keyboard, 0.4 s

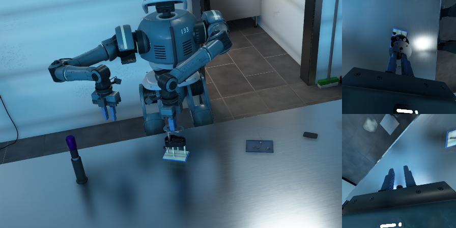R -359 958 1509, 0 100 0, 93 0 -36, 26. L -92 983 1431, 1 100 1, 30 -1 95, 14. Base. Camera 1130, -6 54 84, 99 10 0

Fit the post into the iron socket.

L> f5 z16
